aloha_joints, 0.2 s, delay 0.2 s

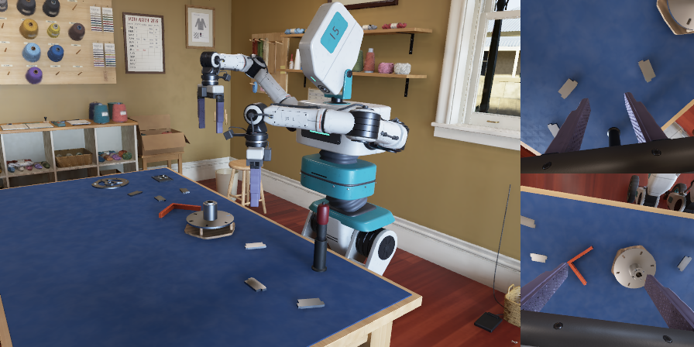R joints -13 132 26 98 -48 92 -156, 396 -359 365, 0 0 -100, 0 100 0, 128. L joints 104 24 -96 83 103 -92 19, 502 102 218, -1 0 -100, -64 -76 0, 58. Torso joints 331. Base. Camera 1215 1081 622, -58 -78 -26, -81 59 3
[1.820, 0.414, -1.675, 1.454, 1.800, -1.599, 0.330, 0.45, -0.221, 2.308, 0.459, 1.711, -0.840, 1.600, -2.731, 1.00, 0.331, 0.000, 0.000, 0.000]

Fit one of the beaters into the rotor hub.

[1.702, 0.506, -1.727, 1.383, 1.697, -1.507, -0.257, 0.45, -0.221, 2.312, 0.462, 1.703, -0.836, 1.607, -2.735, 1.00, 0.328, 0.000, 0.000, 0.000]
